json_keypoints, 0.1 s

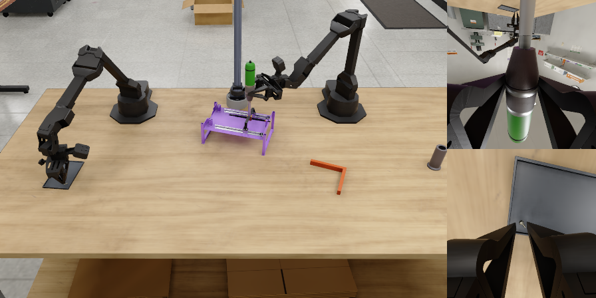R 541 -623 28, 0 0 -100, -99 -14 0, 15. L 279 32 234, 45 -89 8, 89 45 -1, 36. Camera 1519 -42 956, -78 -1 -63, -1 100 -1
{"right": {"points": [540.7, -623.6, 148.0, 558.1, -621.0, 28.0, 523.6, -625.9, 27.9]}, "left": {"points": [224.6, 139.1, 224.4, 303.8, 45.1, 233.7, 253.7, 19.7, 234.0]}}

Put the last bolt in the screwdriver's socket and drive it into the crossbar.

{"right": {"points": [540.7, -623.6, 147.8, 558.0, -620.9, 27.8, 523.5, -625.9, 27.8]}, "left": {"points": [224.6, 138.8, 224.7, 299.4, 42.6, 233.8, 258.3, 21.7, 234.0]}}
